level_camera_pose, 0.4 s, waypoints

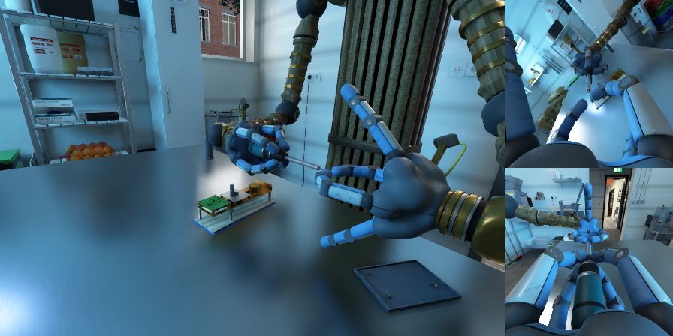R 62 141 528, 59 1 -81, -57 71 -41, 24, tips 0 -21 178, 20 1 178, -2 23 178, -23 -1 178. L 145 144 414, -59 0 80, 80 1 59, 14, tips 0 17 163, 146 0 158, 0 -17 163, -146 0 158. Base. Camera 345, 0 32 95, 100 -1 0
R515535382559501419443571459024t500500500i500500500m500500500r500500500 L536536353441500580580501559014t500500500i500500500m500500500r500500500 B500500500

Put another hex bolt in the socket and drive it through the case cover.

R515535382559501419442571459010t502528482i462500471m501461471r539502472 L537536353441500580580501559014t500501500i501500500m499499500
